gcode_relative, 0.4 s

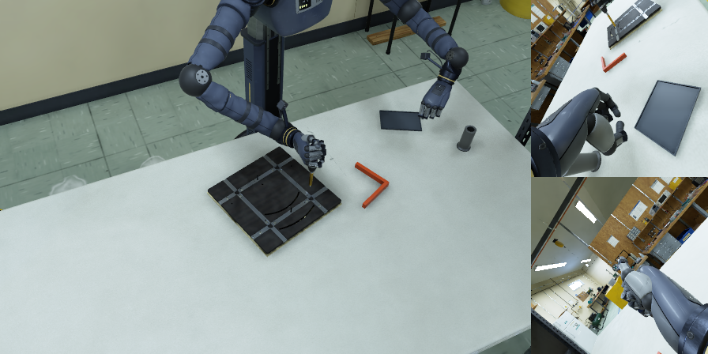R 564 -293 245, 77 62 14, 59 -78 19, 0, tips 54 100 78, 22 35 62, 6 31 59, -11 27 53, -27 39 71. L 554 186 75, 0 0 -100, -22 98 0, 1, tips 18 -35 106, 18 -59 108, 6 -44 74, -10 -40 66, -21 -39 59. Base. Camera 1246 -1119 1369, -49 41 -77, 64 77 0

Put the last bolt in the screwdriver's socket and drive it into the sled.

T1 G91 G1 X-0.2 Y-7.8 Z-27.2 A-0.3 B-0.4 C-0.7 S0.0
T2 G91 G1 X0.5 Y0.1 Z-1.8 A0.3 B0.3 C0.4 S0.7
